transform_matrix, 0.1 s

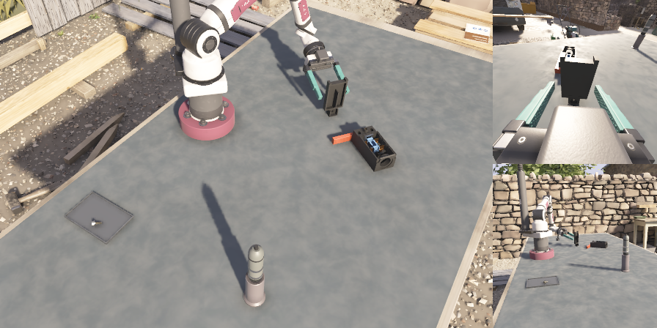R 390 -14 70, 12 -93 -35, -99 -13 0, 80. Camera -66 -1007 880, 13 67 -73, 98 -18 0
matrix: 0.050 -0.991 0.124 0.390 -0.344 -0.134 -0.929 -0.014 0.937 0.004 -0.348 0.070; gripper: 0.080

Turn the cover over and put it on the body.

matrix: 0.055 -0.990 0.131 0.390 -0.336 -0.142 -0.931 -0.018 0.940 0.007 -0.340 0.068
